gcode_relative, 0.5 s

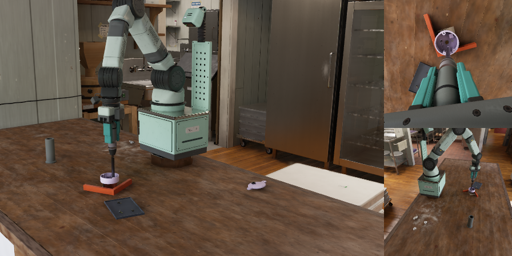R 397 133 200, 0 -1 -100, -94 -35 0, 31. Camera 1214 1442 597, -66 -71 -23, -74 68 1

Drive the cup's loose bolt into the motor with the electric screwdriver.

G91 G1 X-0.5 Y-0.3 Z12.7 A0.0 B0.0 C0.0 S0.0
